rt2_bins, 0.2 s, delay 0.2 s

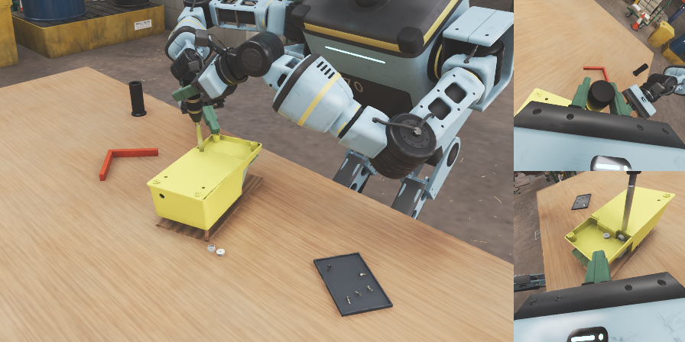R 454 -191 127, 29 83 -48, 95 -32 2, 0. L 572 -144 271, 26 -83 -49, -88 -41 22, 33. Base. Camera 1160 668 656, -61 -61 -51, -71 70 0

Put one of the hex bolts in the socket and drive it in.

0 128 128 128 128 128 128 255 128 128 128 128 128 128 253 128 128 128
